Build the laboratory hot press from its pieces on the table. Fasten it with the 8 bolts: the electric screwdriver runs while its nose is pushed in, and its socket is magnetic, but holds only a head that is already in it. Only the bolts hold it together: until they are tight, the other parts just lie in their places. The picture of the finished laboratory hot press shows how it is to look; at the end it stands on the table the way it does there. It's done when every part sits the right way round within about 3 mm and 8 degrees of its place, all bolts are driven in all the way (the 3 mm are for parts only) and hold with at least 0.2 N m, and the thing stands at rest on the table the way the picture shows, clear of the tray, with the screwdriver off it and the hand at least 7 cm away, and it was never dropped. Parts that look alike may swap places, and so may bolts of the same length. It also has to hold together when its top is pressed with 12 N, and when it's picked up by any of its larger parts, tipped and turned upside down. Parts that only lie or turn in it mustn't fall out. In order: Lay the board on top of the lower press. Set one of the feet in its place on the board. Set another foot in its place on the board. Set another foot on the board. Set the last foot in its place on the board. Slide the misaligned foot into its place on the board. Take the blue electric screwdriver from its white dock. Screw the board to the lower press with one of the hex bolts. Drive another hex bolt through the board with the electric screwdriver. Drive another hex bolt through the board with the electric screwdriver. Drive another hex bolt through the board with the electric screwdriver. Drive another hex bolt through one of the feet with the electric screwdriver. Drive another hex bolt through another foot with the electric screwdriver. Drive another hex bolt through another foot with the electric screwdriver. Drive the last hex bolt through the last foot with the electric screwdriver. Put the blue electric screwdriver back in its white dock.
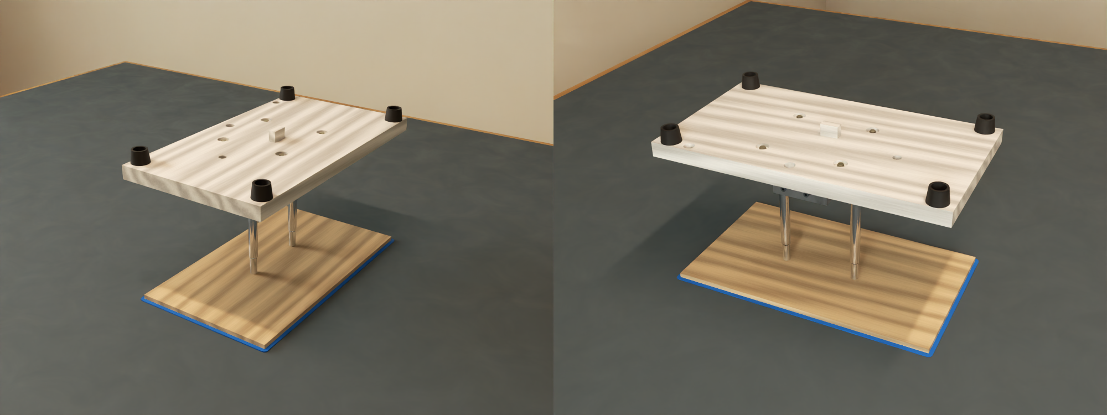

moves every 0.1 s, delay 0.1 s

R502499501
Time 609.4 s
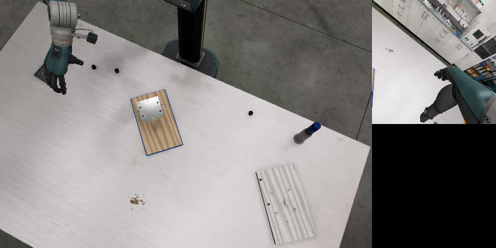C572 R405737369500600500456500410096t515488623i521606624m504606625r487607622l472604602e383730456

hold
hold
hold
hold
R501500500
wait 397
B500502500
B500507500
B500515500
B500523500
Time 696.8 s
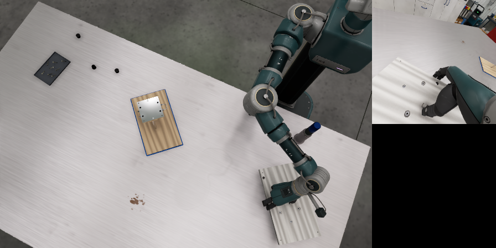C572 R593808270516598486403513478082t515499624i523595625m506595625r490543556l478541551e565744352

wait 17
Rm499478498
hold
hold
hold
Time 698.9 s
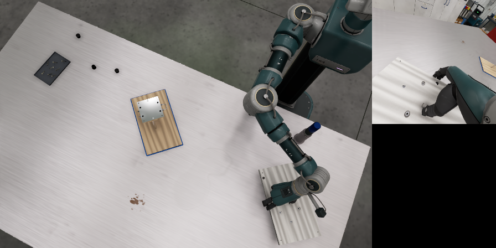C572 R593808270516598486403513478082t515499624i523595625m506595625r490543556l478541551e565744352

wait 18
Rm500478497
hold
hold
hold
hold
Rt502543496
hold
hold
hold
hold
hold
hold
hold
hold
hold
hold
hold
hold
hold
hold
R500495501
R500488502
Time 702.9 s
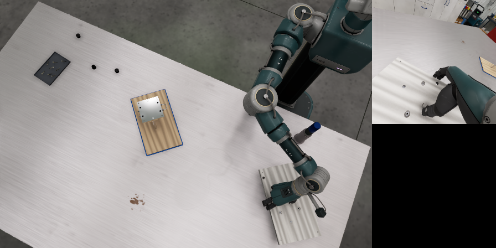C572 R593808270516598486403513478082t515499624i523595625m506595625r490543556l478541551e565744352

R500480502e498488500
R501472501
R502465501
R502458500
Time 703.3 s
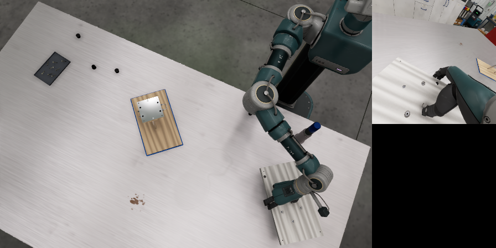C572 R593798270516598486403513478082t515499624i523595625m506595625r490543556l478541551e564738352

R501455501
R500454500e501476501
R500458500
R501464500
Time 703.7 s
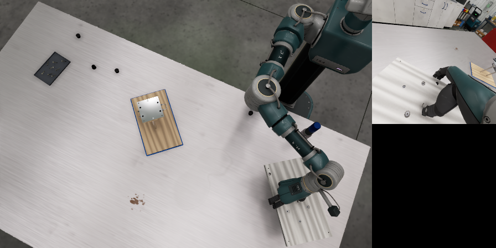C572 R592779270516598486403513478082t515499624i523595625m506595625r490543556l478541551e564729353

R502473501
R502478500
R502485501
R502492501
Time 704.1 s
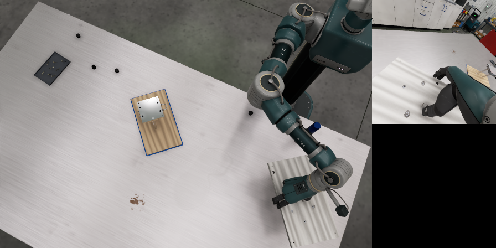C572 R593771270516598486403513478082t515499624i523595625m506595625r490543556l478541551e565725353

hold
hold
hold
hold
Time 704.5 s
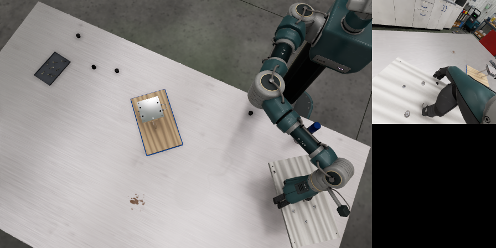C572 R593770270516598486403513478082t515499624i523595625m506595625r490543556l478541551e565725353

hold
hold
B500498500
B499494500
B497488500
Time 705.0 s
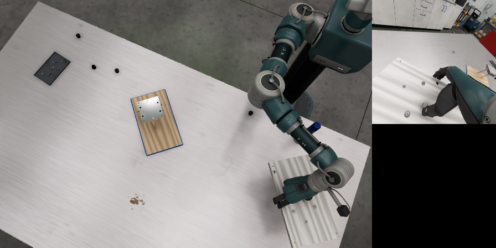C572 R593770270516598486403513478082t515499624i523595625m506595625r490543556l478541551e564725353

B494481500
B493473500
B491467500
B490462500
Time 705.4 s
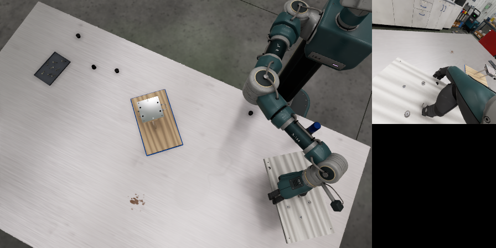C572 R586770276516598486403513478082t515499624i523595625m506595625r490543556l478541551e556725360

B489457500
B488452500
B486447500
B485444500
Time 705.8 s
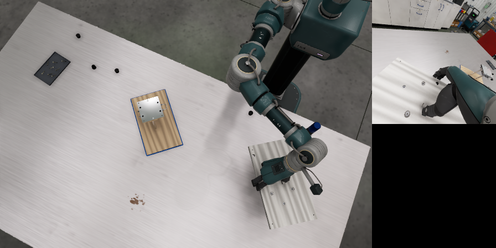C572 R571771288516598486403513478082t515499624i523595625m506595625r490543556l478541551e541725373

B485441500
B484438500
B484436500
Ri499474500 B484436500
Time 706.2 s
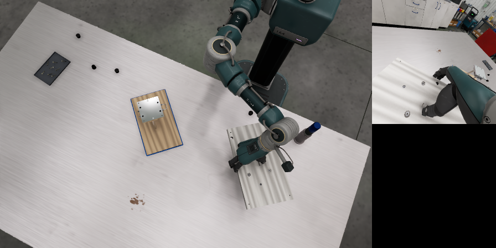C572 R552771305516598486403513478082t515499624i523595625m506595625r490543556l478541551e521725391

B484436500
B483436500
B483437500
B484439500
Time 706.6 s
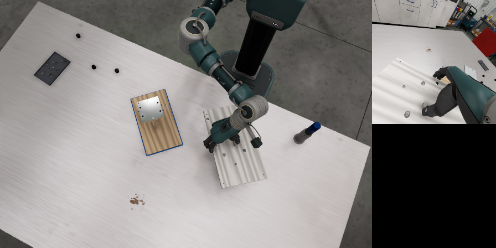C572 R530771323516598486403513478082t515499624i523595625m506595625r490543556l478541551e500725408

B485442500
B486446500
B487450500
Rt503543496 B488454500
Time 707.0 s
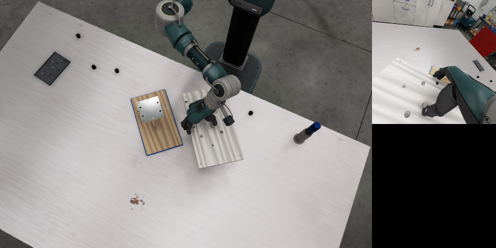C572 R511770339516598486403513478082t515499624i523595625m506595625r490543556l478541551e482725424

B489459500
B491465500
B493471500
B494477500
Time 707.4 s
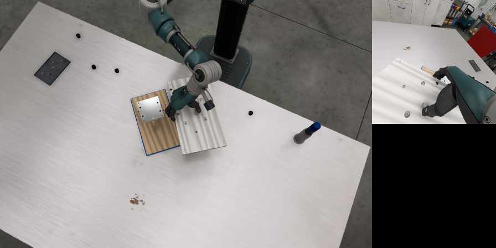C572 R499770350516598486403513478082t515499624i523595625m506595625r490543556l478541551e470725434

B495483500
B497490500
hold
hold
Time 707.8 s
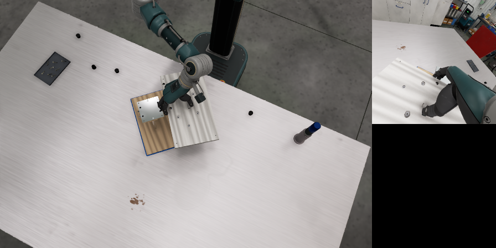C572 R494770355516598486403513478082t515499624i523595625m506595625r490543556l478541551e466725437

hold
hold
hold
hold
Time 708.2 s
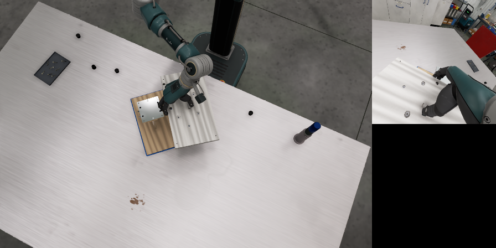C572 R494771354516598486403513478082t515499624i523595625m506595625r490543556l478541551e466725437

Rt504543496
hold
hold
Rt503543496
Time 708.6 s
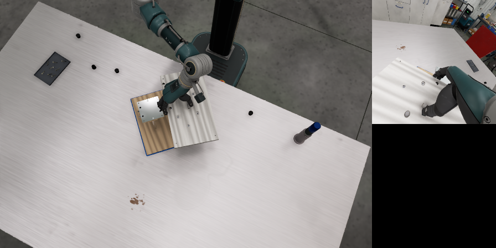C572 R494770354516598486403513478082t516498624i523595625m506595625r490543556l478541551e466725437

hold
hold
Rt502543496
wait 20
Rt501543496
R500499506
R500501511500499500500
R499503516
